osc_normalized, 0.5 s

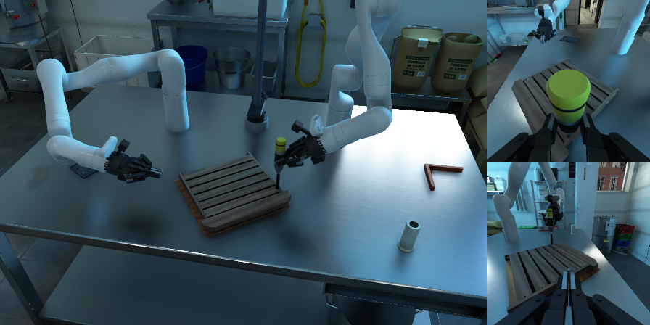R 521 -243 127, 0 99 -16, 100 0 0, 2. L 421 153 164, -4 -81 -58, -100 6 -1, 31. Camera 1415 218 914, -78 -15 -61, -19 98 0

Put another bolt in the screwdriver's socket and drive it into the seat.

[0.000, 0.000, 0.000, 0.000, 0.000, 0.000, 1.00, 0.001, -0.003, 0.023, 0.000, 0.000, 0.000, 0.99]
